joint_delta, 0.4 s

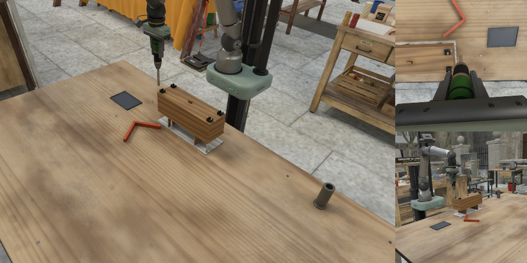R joints 18 18 24 87 -7 76 2, 545 3 1085, 0 0 -100, 7 -100 0, 33. Torso joints 457. Base. Camera 1249 896 1620, -57 -51 -65, -70 71 6

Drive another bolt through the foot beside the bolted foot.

R553504470604504389446490 B500500500
